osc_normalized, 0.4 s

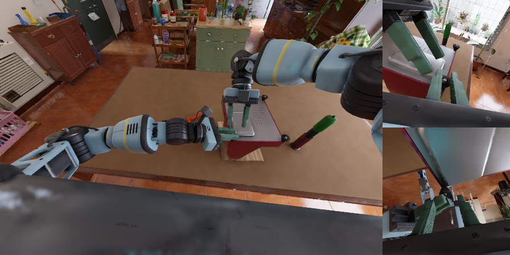R 470 -127 241, -70 0 -72, 0 -100 0, 42. L 433 -116 222, 24 -93 -26, -97 -26 3, 15. Base. Camera 156 8 606, 60 6 -79, 11 -99 0

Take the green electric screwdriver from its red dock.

[0.000, 0.000, 0.000, 0.000, 0.000, 0.000, 0.24, -0.016, 0.063, 0.115, 0.000, 0.000, 0.000, 0.72, 0.000, 0.000, 0.000]
